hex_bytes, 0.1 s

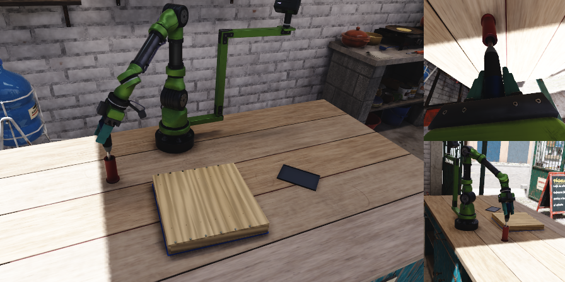R -343 558 859, -48 86 -19, 38 0 -92, 36. Camera 751, 3 55 84, 100 -5 0

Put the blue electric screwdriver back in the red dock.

834805865800800800FFF
